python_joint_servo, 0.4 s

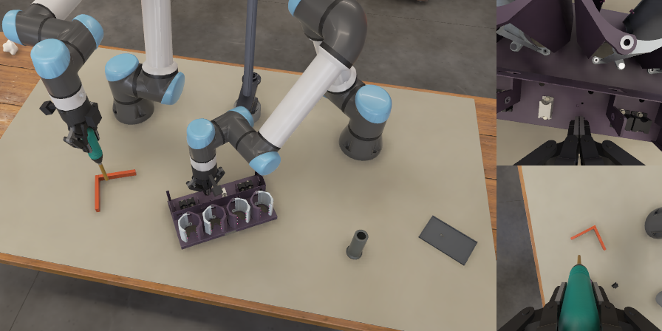R joints -6 -13 103 90 89 -92, 469 -326 1096, 0 2 -100, -100 8 1, 36. L joints 43 23 109 133 90 -97, 379 -55 805, 0 0 -100, 65 -76 0, 0. Camera 1122 218 2011, -58 -11 -81, -19 98 0
right.servo_j([-0.112, -0.229, 1.803, 1.574, 1.554, -1.602])
right.gripper.move(0.036)
left.servo_j([0.742, 0.410, 1.911, 2.320, 1.569, -1.690])
left.gripper.move(0.000)

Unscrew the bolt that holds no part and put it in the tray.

right.servo_j([-0.112, -0.229, 1.800, 1.571, 1.554, -1.602])
right.gripper.move(0.026)
left.servo_j([0.743, 0.416, 1.915, 2.333, 1.571, -0.868])
